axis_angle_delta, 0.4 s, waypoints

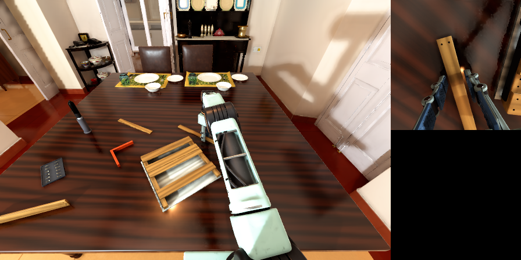R 711 65 22, 0 0 -100, -82 57 0, 39. Base. Camera 4 134 689, 75 -1 -66, -1 -100 0

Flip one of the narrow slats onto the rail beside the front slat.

position: 0.1 0.0 0.3; rotation: 0.96 -0.24 0.16 0.1
